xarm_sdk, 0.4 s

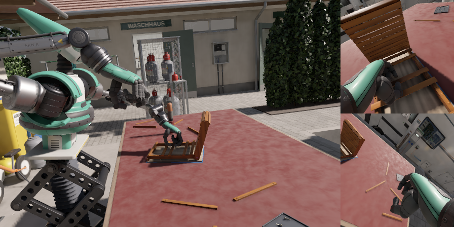R 327 -391 353, 0 0 -100, 100 0 0, 13, tips 17 27 107, 17 66 108, 7 44 74, -10 40 66, -21 39 59. L 488 91 36, -18 -30 -94, -95 31 8, 5, tips 17 -32 106, 18 -62 108, 6 -43 74, -10 -40 66, -22 -39 59. Base. Camera 357 -1045 481, 11 97 -22, 99 -14 -9
right.set_servo_cartesian([326.8, -391.4, 353.0, 180.0, 0.1, 89.9])
right.set_gripper_position(114)
right.move_thumb(17.2, 27.2, 106.7)
right.move_index(17.3, 66.1, 107.6)
right.move_middle(6.6, 43.9, 74.0)
right.move_ring(-9.7, 40.0, 65.9)
right.move_little(-21.2, 38.9, 59.4)
left.set_servo_cartesian([488.4, 91.4, 35.5, 175.0, -19.7, -106.2])
left.set_gripper_position(45)
left.move_thumb(17.2, -32.5, 106.1)
left.move_index(18.0, -61.8, 108.1)
left.move_middle(6.5, -43.3, 74.2)
left.move_ring(-9.8, -40.2, 65.8)
left.move_little(-21.6, -38.9, 59.2)
base.move(0.0, 0.0, 0.0)

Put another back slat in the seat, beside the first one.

right.set_servo_cartesian([368.6, -419.2, 344.6, 178.4, -9.4, 81.1])
right.set_gripper_position(115)
right.move_thumb(17.1, 27.0, 106.7)
right.move_index(17.0, 66.2, 107.6)
right.move_middle(6.6, 43.9, 74.1)
right.move_ring(-9.7, 40.0, 66.0)
right.move_little(-21.0, 38.9, 59.7)
left.set_servo_cartesian([494.4, 98.7, 60.2, 175.0, -19.2, -105.2])
left.set_gripper_position(49)
left.move_thumb(17.2, -32.4, 106.1)
left.move_index(17.8, -61.2, 108.0)
left.move_middle(6.4, -43.4, 74.5)
left.move_ring(-9.8, -40.1, 65.9)
left.move_little(-20.9, -38.8, 58.4)
base.move(0.0, -0.1, 0.0)
